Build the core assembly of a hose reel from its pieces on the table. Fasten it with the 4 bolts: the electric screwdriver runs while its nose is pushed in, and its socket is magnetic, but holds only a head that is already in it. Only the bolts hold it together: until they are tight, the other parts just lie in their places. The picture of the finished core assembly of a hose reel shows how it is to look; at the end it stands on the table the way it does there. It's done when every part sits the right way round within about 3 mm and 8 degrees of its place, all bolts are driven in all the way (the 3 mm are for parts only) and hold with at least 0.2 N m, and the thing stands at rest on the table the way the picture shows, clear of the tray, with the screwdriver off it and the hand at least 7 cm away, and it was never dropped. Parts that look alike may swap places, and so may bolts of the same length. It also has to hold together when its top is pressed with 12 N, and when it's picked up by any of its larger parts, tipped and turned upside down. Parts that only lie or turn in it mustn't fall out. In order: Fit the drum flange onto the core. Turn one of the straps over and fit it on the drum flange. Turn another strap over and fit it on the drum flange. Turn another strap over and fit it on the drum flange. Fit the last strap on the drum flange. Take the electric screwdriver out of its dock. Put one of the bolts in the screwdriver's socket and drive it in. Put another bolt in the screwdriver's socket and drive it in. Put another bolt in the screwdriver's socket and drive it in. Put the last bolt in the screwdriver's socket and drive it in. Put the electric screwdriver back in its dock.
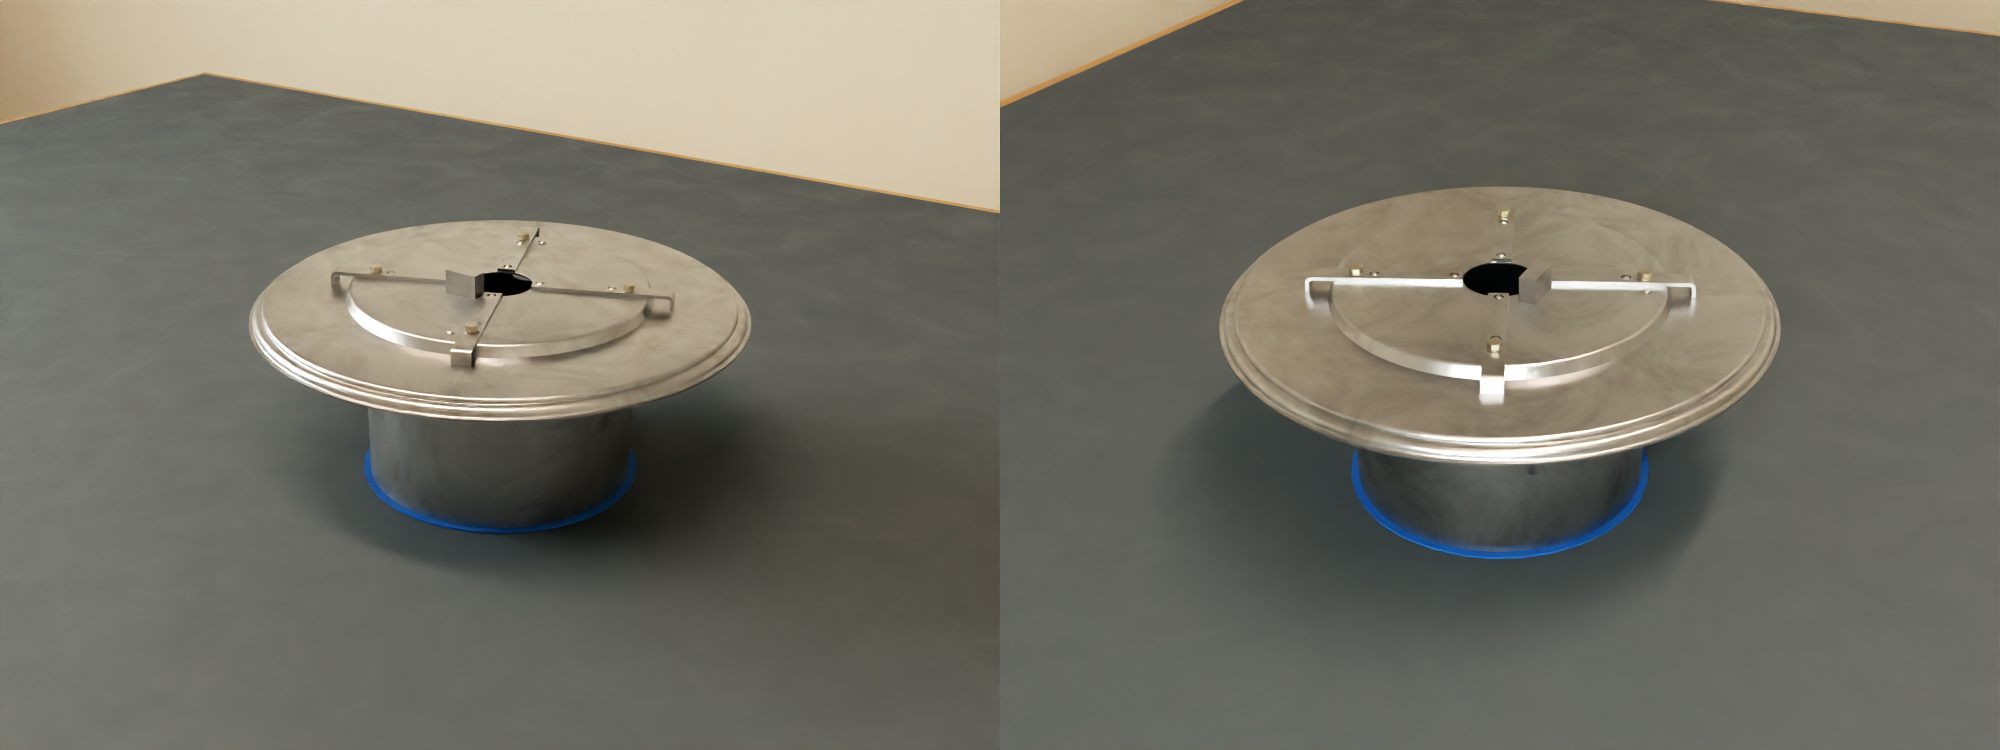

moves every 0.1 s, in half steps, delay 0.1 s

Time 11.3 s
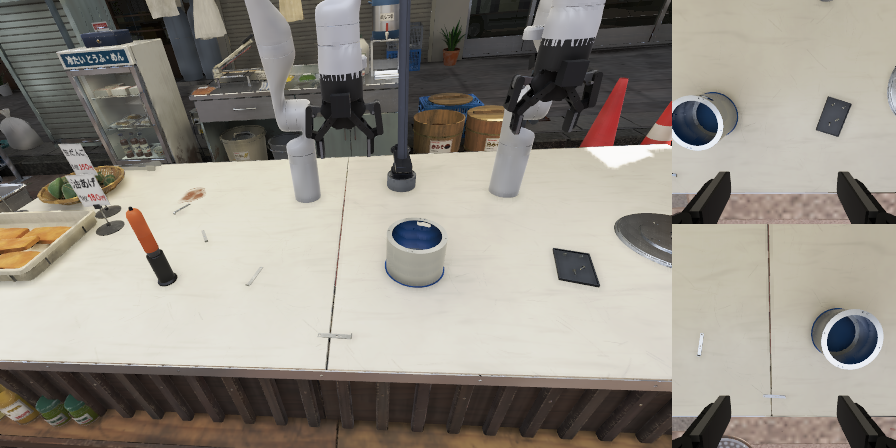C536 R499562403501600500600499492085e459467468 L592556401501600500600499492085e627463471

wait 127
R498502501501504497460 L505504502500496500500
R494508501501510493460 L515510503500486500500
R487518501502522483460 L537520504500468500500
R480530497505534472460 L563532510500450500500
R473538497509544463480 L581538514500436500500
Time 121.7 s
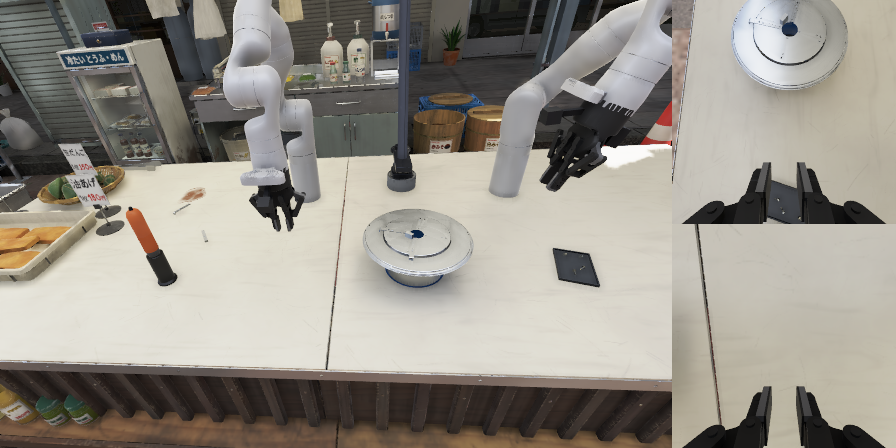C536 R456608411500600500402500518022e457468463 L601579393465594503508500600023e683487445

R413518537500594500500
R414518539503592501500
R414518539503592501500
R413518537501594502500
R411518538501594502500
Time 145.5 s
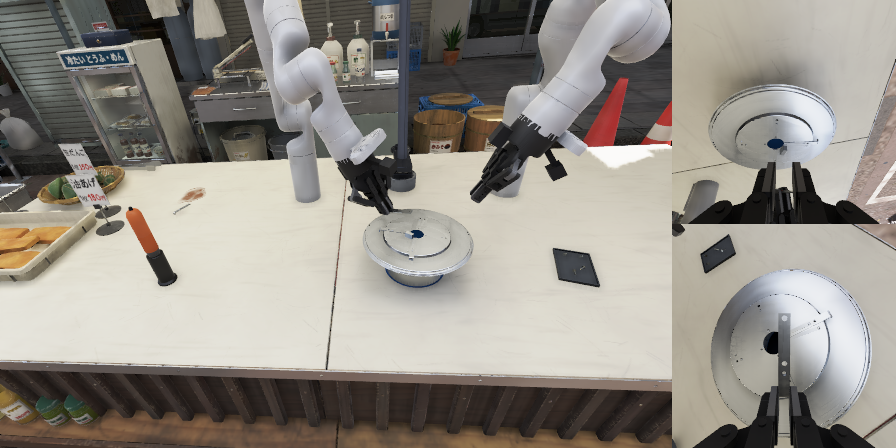C536 R521595405545589494433530433008e462469461 L565583393451587505473490404015e626468449

R528504517512526514500 L539522503494508490500
R528504517512528514500e557498520 L537522504494506490500
R529504516510528513500 L537522504497506490500
R529504516510528513500e555500520 L536522503497506490500
R528506517510528513500e557504520 L538524502497506490500
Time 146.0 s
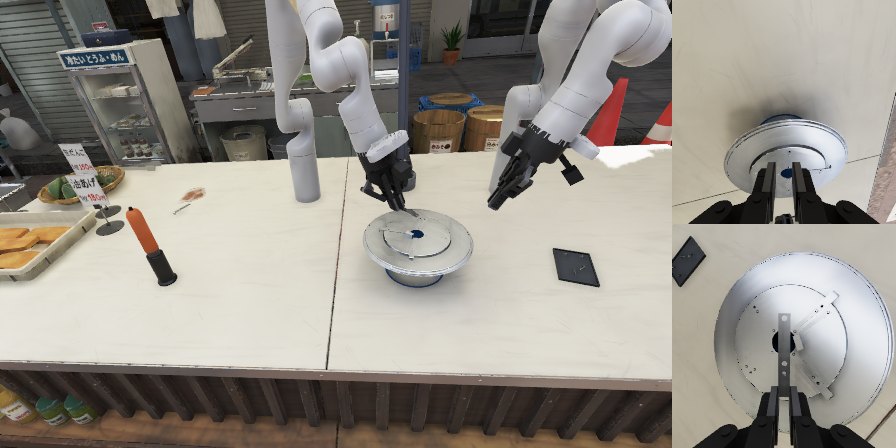C536 R528596409534594495415528456008e476468466 L575589394459591504466489407015e626468450

R527506519510528513500e557504520 L540524502496508489500
R527506519510530513500e555506524 L542524501496508489500
R528506521508530514500e558508525 L541522500496508489500
R526506522508530514500e559510527 L541524500497508490500
R526508522508532514500e564514528 L542526501496508489500
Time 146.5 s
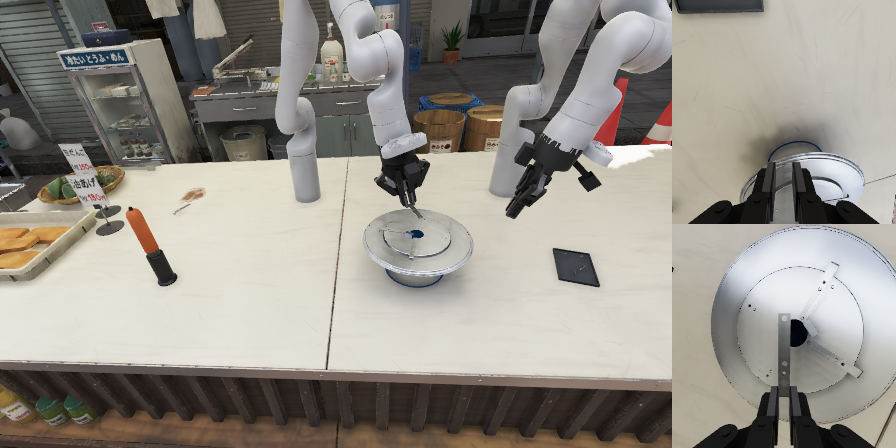C536 R535597414522598496404521483008e491469471 L586595394468595503459489410015e627469449

R530508520507534517500e573518532 L549528502495508487500
R531512522505536518500e584526535 L554528502495510487500
R531512522505538518500e586532539 L558532504497510486500
R524522518504536516500 L570542506496512481500
R519532513503532514500 L587552508494516478500
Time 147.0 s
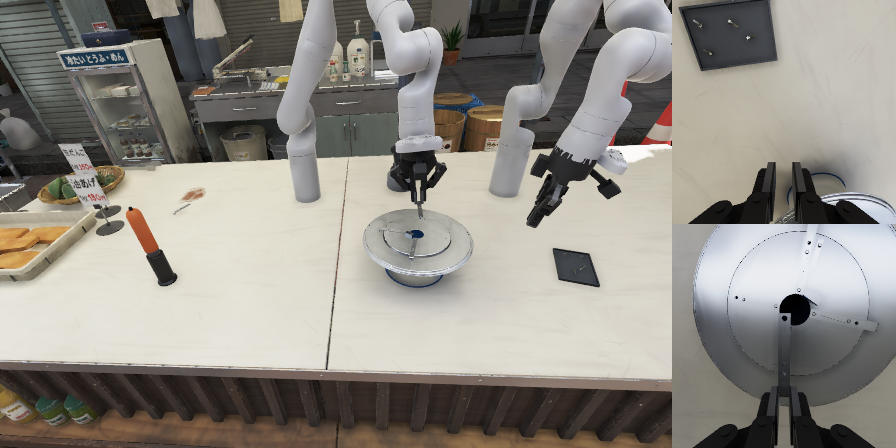C536 R543600419507600498402507517008e510475480 L599603394479598502450491414015e627469447

R508538507501522511500 L591556511494518478500
R504534503 L588552510496516477500
R500524500 L567540508496512481500
R498516501 L544528505498508488500
R498508501 L520514503498504492500
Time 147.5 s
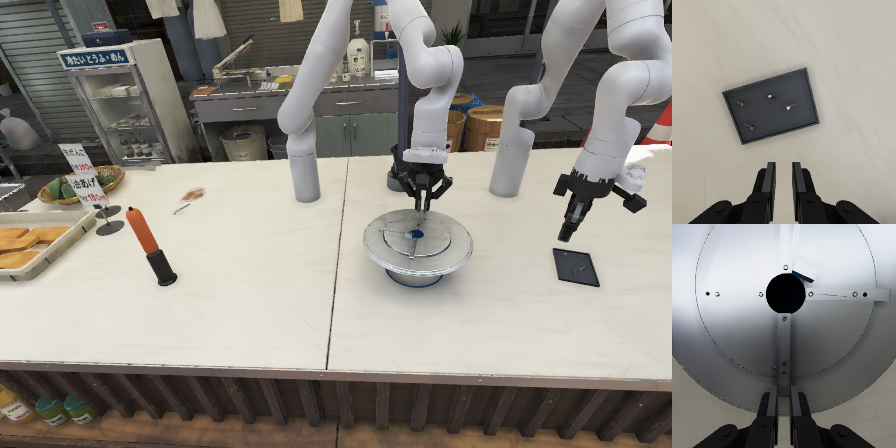C536 R545608421499600499405499532008e521481481 L621616396497600500438498422015e627472441

L507504501500502496500
R500500500
hold
L497500499
hold
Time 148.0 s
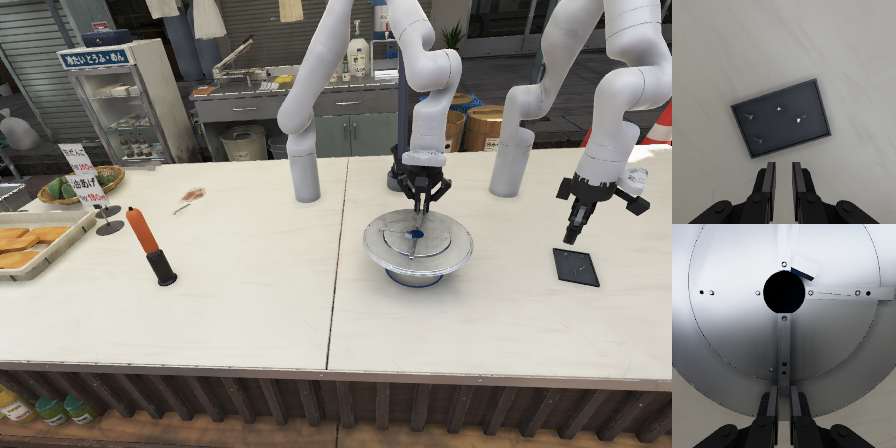C536 R545609421499600499405499532008e521481481 L624618397500600500436500423015e627472440

hold
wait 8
R501502502
hold
R501504502
R501506502
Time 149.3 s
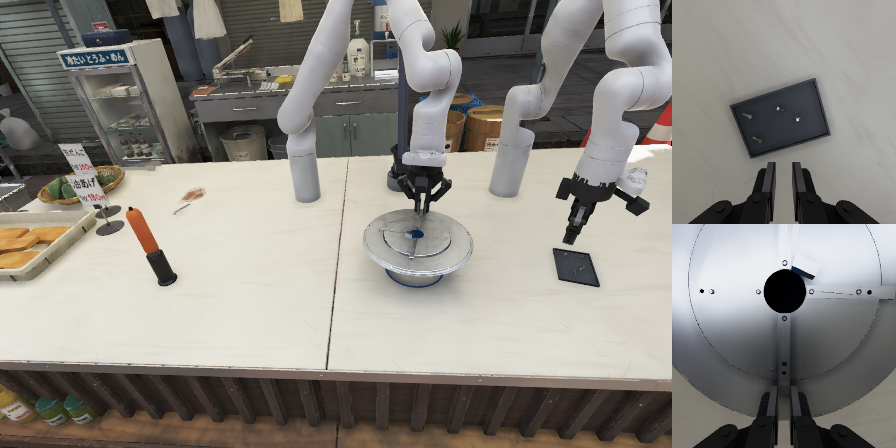C536 R545609422499600499405500532008e521481481 L624618397500600500436500423015e626472440

R500508500
R500506500
hold
R500504500
hold
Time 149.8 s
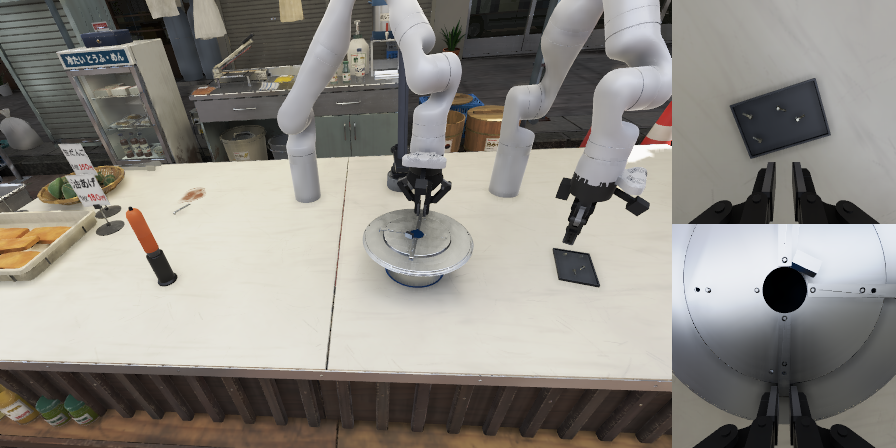C536 R545611422499600499405499532008e522482480 L624618397500600500436500423015e626472440

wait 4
Re476490477
hold
R500502500
hold
hold
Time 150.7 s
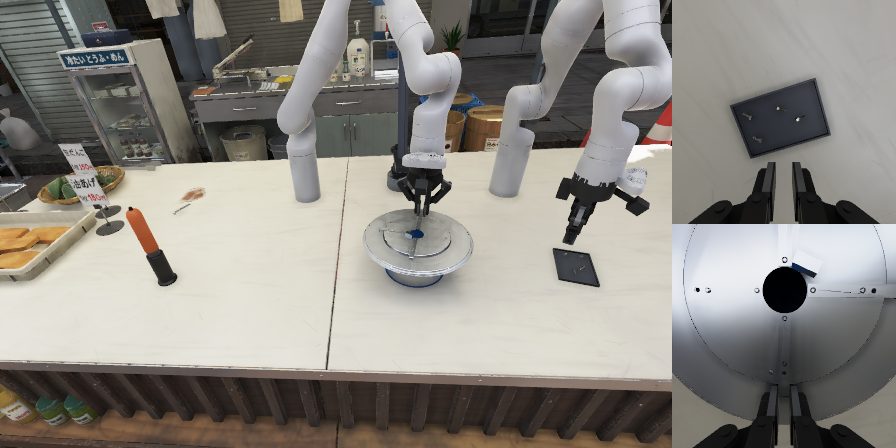C536 R545611422499600499405500532008e519480477 L624618397500600500436500423015e626472440

hold
hold
hold
R500502500500500500514
R500502500500500500509
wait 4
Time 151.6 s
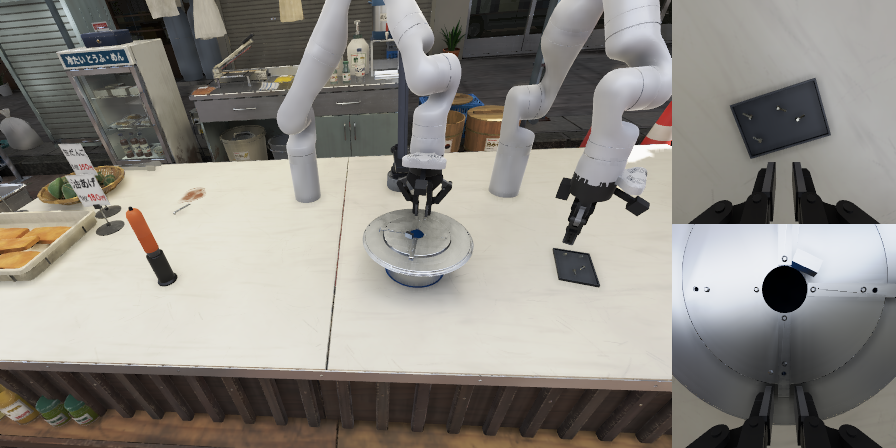C536 R545611422499600499405499532017e519480477 L624618397500600500436500423015e626472440

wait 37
R500498500
R500492500
R500480500500502500505
R495464503500508500500
R487452505500514500500
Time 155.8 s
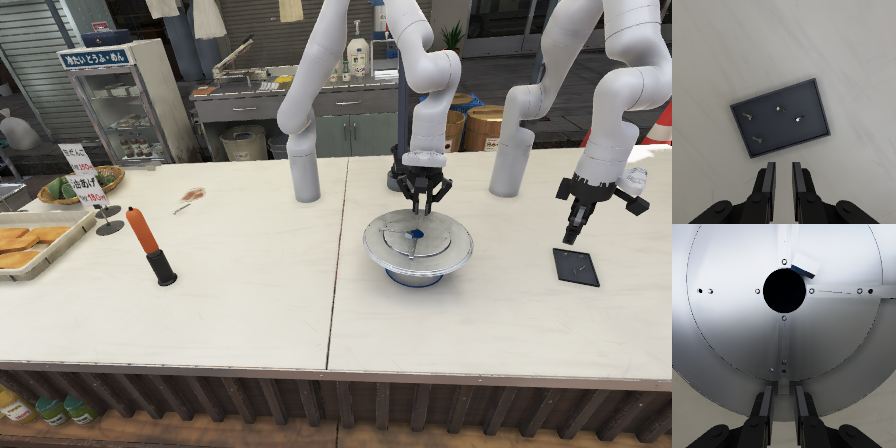C536 R545609422499600499406500533017e518479478 L624618397500600500436500423015e626472440

R466456512500524500500
R440470520500534500500
R417486524503540501500
R406492525502542499500
R399498529500544500500
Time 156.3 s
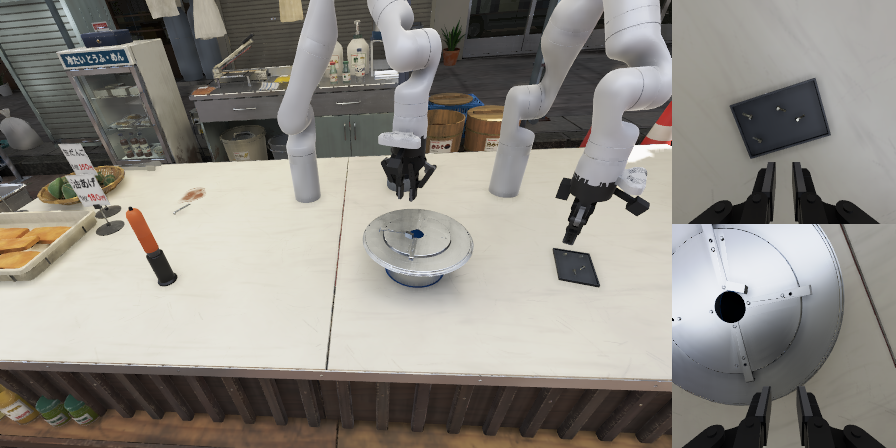C536 R533600425499600499417500555022e507473484 L624618397500600500436500423015e626472440

R399498529500542500500e444476527
R399504520501542502500
R402508505501542502500
R403510486501542502500
R404510469500542500500
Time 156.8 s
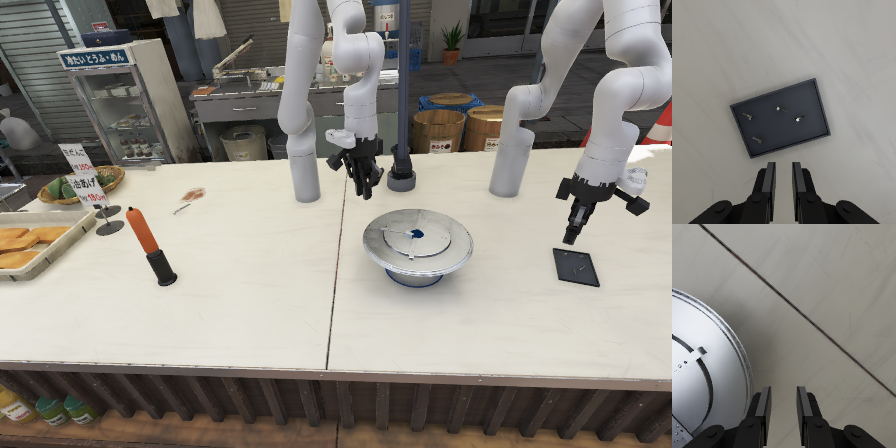C536 R506600431500600500445500583022e494467488 L624618397500600500436500423015e626472440

R403508463500542500500
R401508466501542502500
R396512471501544502500
R398514475498542501500
R397512485498542501500
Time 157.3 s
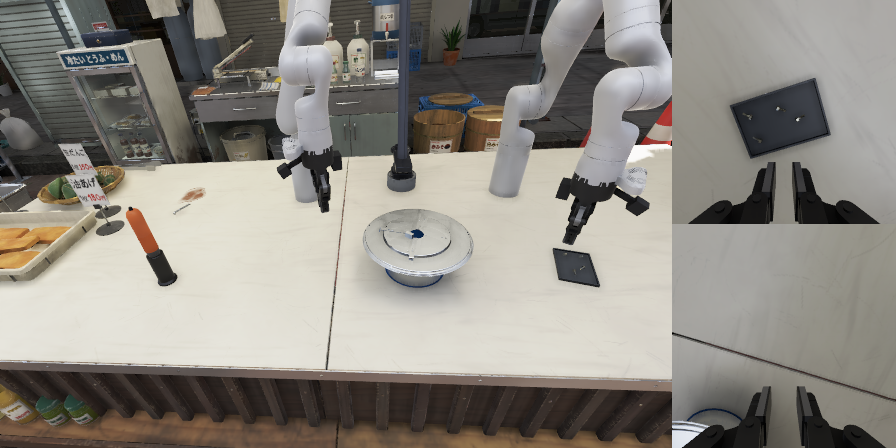C536 R479603423500600501481499598022e492468479 L624618397500600500436500423015e626472440

R398510493500542500500e494510453
R396508499500544500500
R398510502500542500500
R399512509500542500500
R401514517501542502500
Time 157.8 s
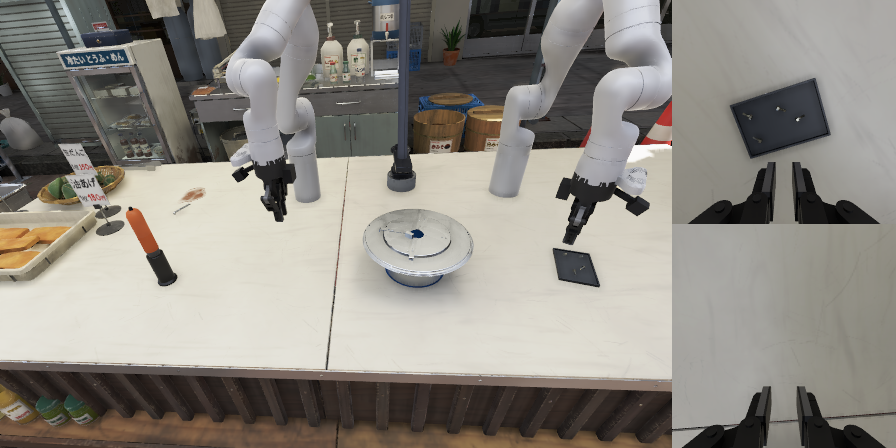C536 R452606422501600500520499598022e489471465 L624618397500600500436500423015e626472440

R404512525499542503500
R404512533498542501500
R406512541500542500500
R412512547500542500500
R417510556500544500500
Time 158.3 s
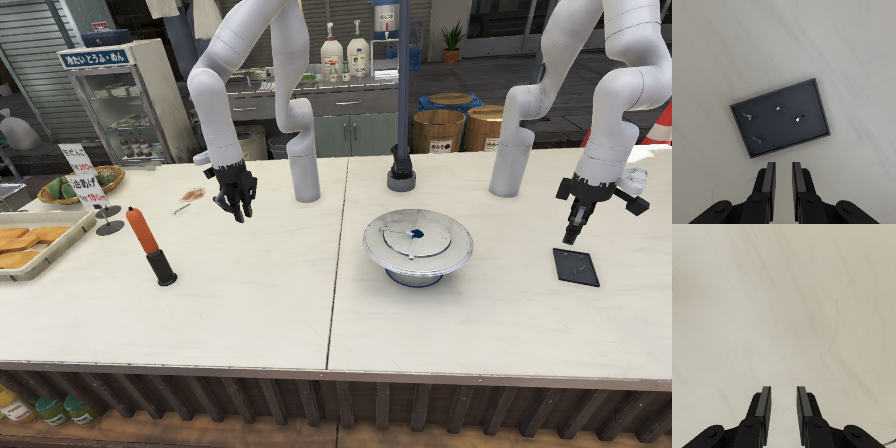C536 R426610430501600500556499583022e478474452 L624618397500600500436500423015e626472440

R418510567501544502500
R422512574501542502500
R426512576500542500500e432514474
R430510579500542500500
R436508582500542500500
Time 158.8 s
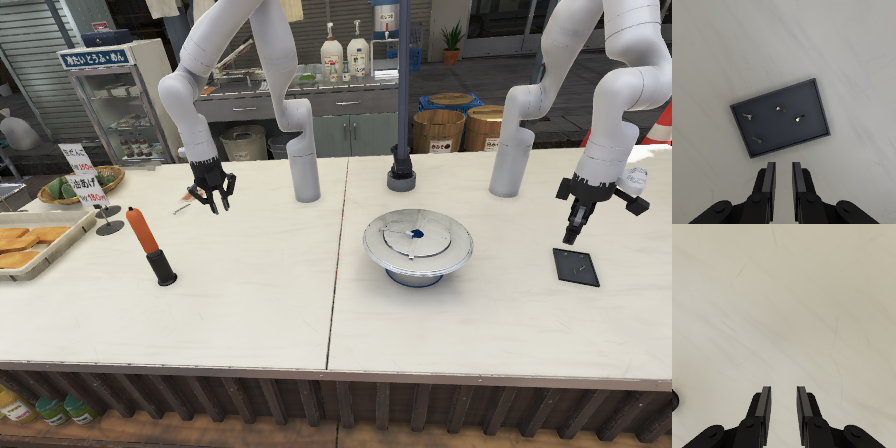C536 R405613448501600500584499554022e461477444 L624618397500600500436500423015e626472440

R441508584500542500500
R445510582501542502500
R436510573501542502500
R424510561500542500500
R412510547500542500500
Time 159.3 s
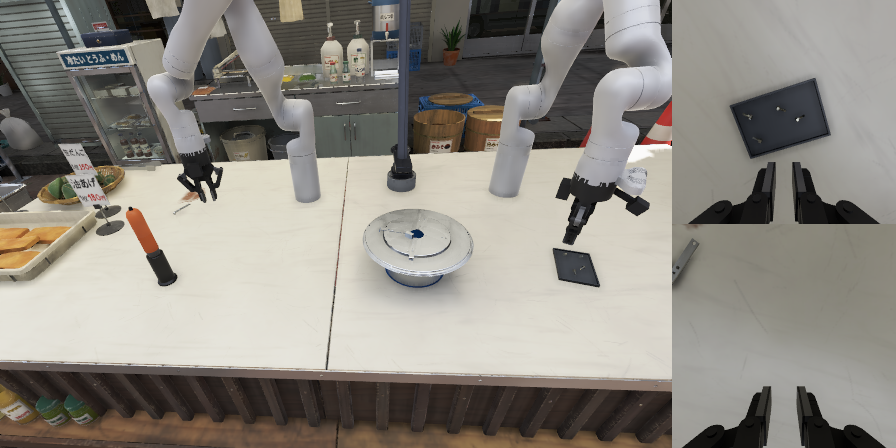C536 R389615469501600500598499518022e440481442 L624618397500600500436500423015e626472440

R406508537500542500500
R400508534500542500500
R395510534500542500500
R399514532500542500500e412564495
R408514529500538500500
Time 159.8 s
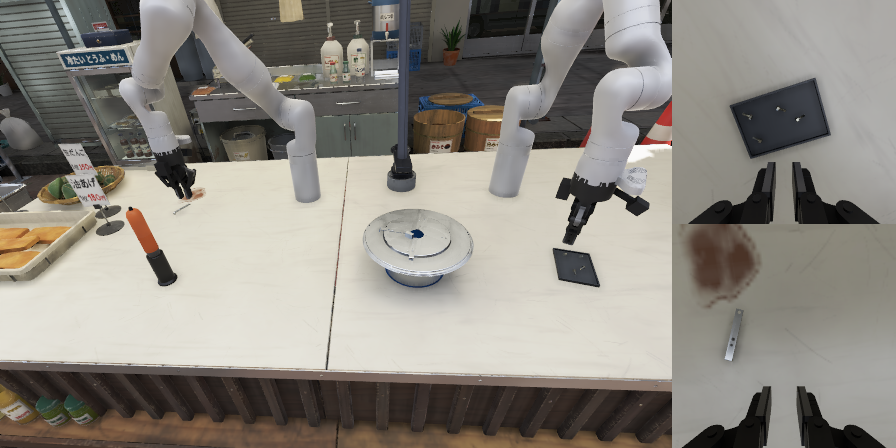C536 R364618480501600500598499479022e416495439 L624618397500600500436500423015e626472440

R433526519500528500500
R459538509499516503500
R485538502499506503500
R497526502
R502514499
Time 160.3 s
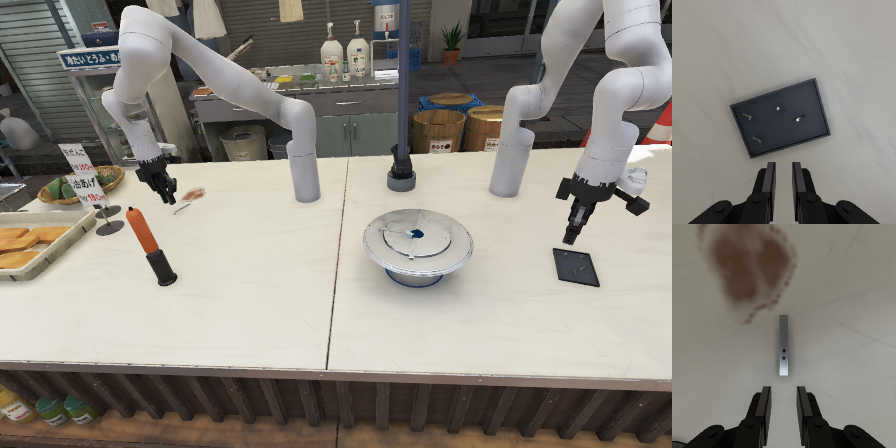C536 R349625485501600500591499457022e401507439 L624618397500600500436500423015e626472440

R502506499500500500500
hold
hold
hold
hold
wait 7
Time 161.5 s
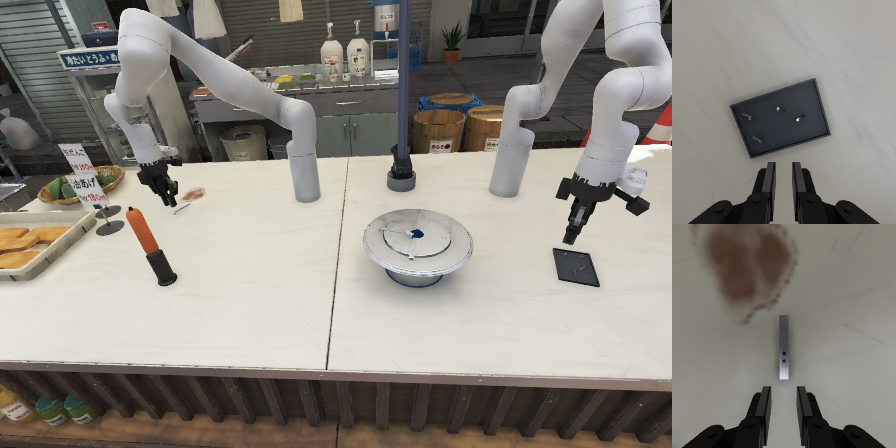C536 R349627485501600500591499458022e400508439 L624618397500600500436500423015e626472440

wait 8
R499508498
R499518498
R499526498
R499526498
R501524497
R503520498
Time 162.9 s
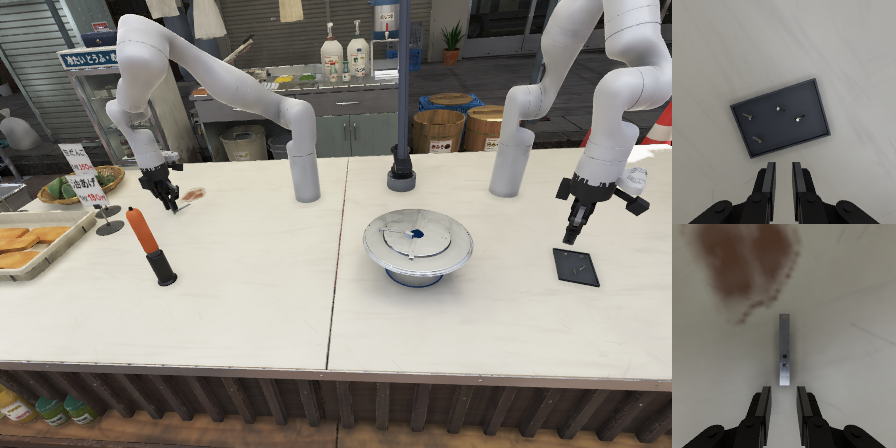C536 R348631484501600500591499458022e398511439 L624618397500600500436500423015e626472440

R503512501
R502508499
R500504500
hold
R500500500
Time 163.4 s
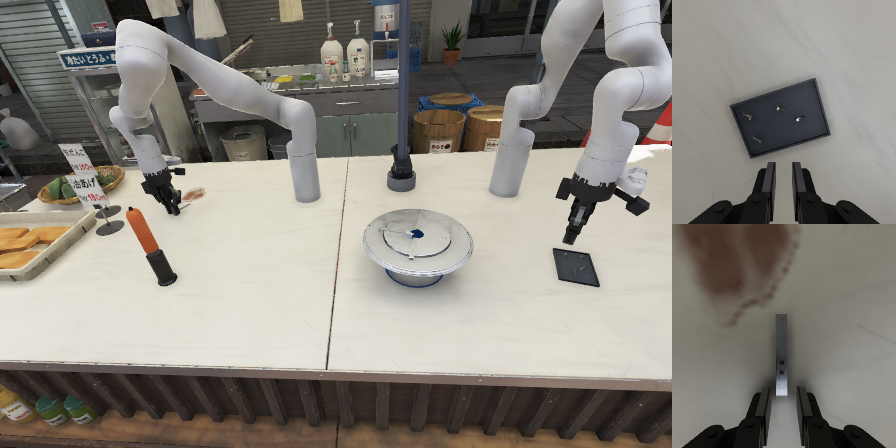C536 R349635484501600500591499458022e397512438 L624618397500600500436500423015e626472440

R500500500500500500477
hold
hold
hold
hold
hold
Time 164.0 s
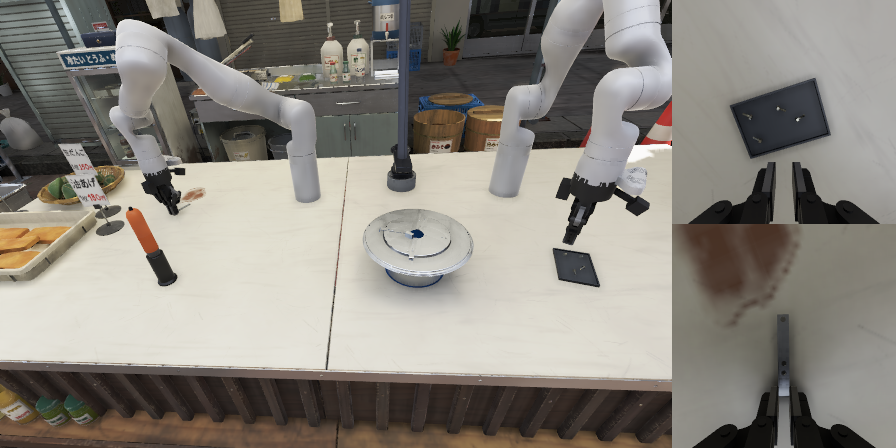C536 R349635484501600500591499458008e397512438 L624618397500600500436500423015e626472440

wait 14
R499494498
R499486498
R506472494
R516462491500496500500e528476493
R537462484500492500500
R561472477500486500500
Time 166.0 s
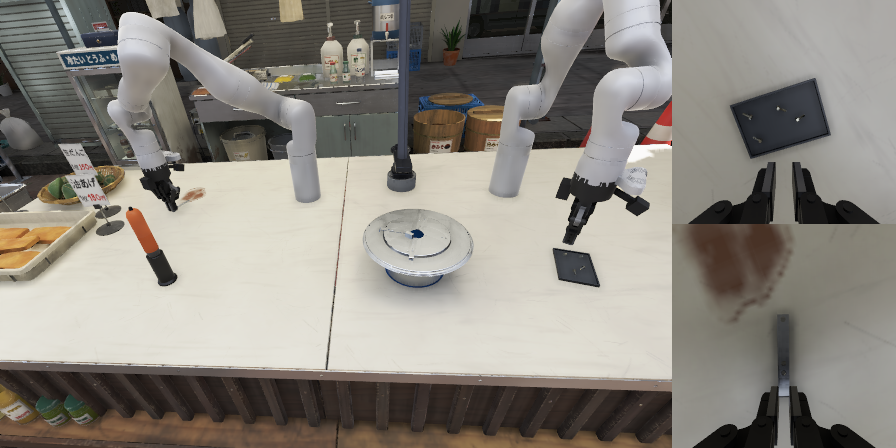C536 R350629483501600499591499459008e401509438 L624618397500600500436500423015e626472440

R580478466501482502500
R591480458503480501500
R594480454503480501500
R596482459502480499500e597458484
R596480462500480500500
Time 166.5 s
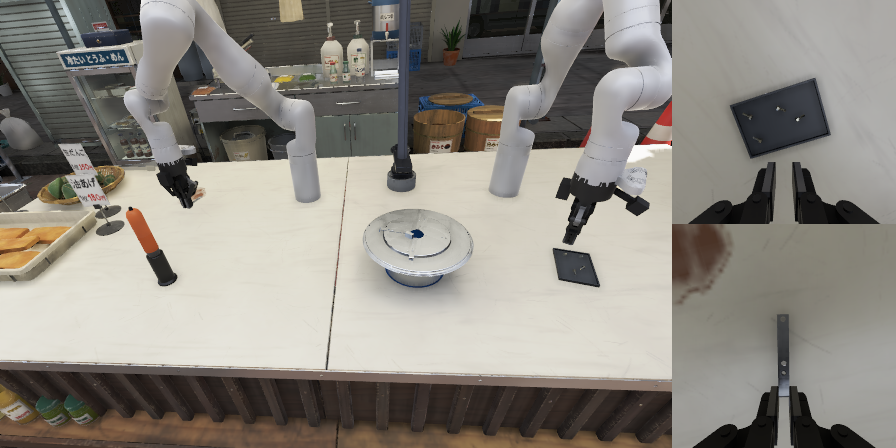C536 R371623474500600500596500473008e421496434 L624618397500600500436500423015e626472440

R592480460500480500500
R586480449503480501500
R581482436503478501500
R570484424502478499500
R564486418502480499500
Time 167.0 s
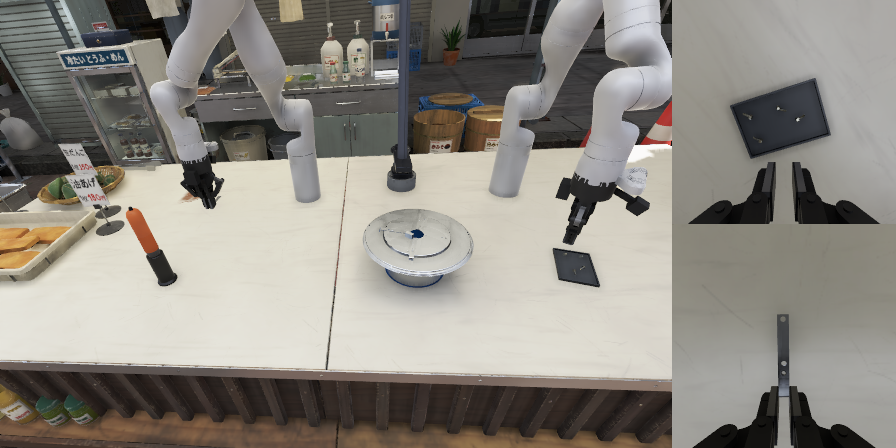C536 R394618461498600500600502492008e449485434 L624618397500600500436500423015e626472440

R562486419502480499500e598500495
R569486422500480500500
R573486429500478500500
R577482433500478500500
R581480445500480500500
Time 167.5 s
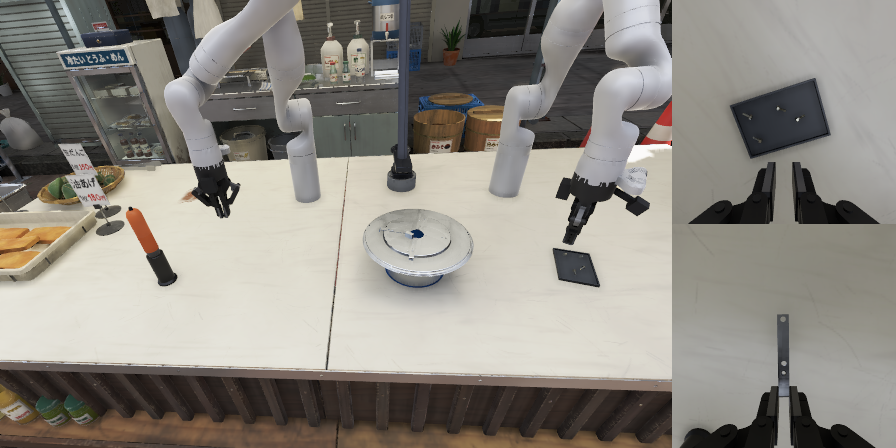C536 R412614440498600501599502511008e475484435 L624618397500600500436500423015e626472440

R588482453500480500500
R594484459501480502500
R597484464503478501500e588502549
R599482467502478499500
R598482470502480499500
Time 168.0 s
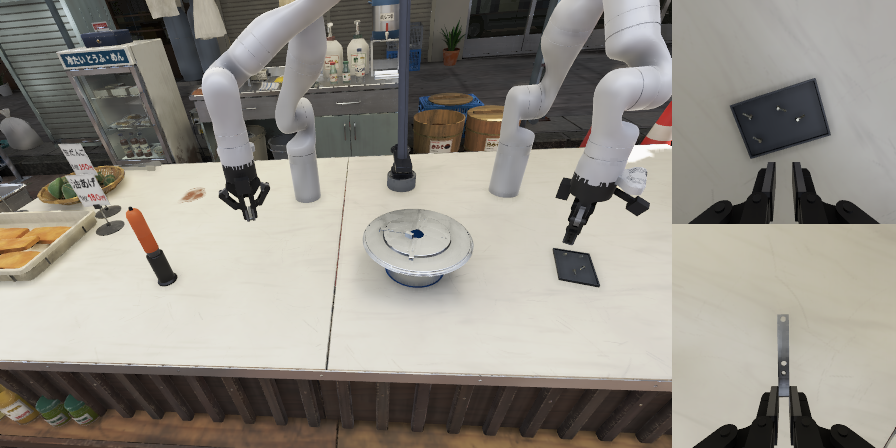C536 R436609427497600502595502530008e499482447 L624618397500600500436500423015e626472440

R600482478502480499500
R601484487502478499500
R601484496500478500500
R600484503500480500500
R600482510502480499500e548506576
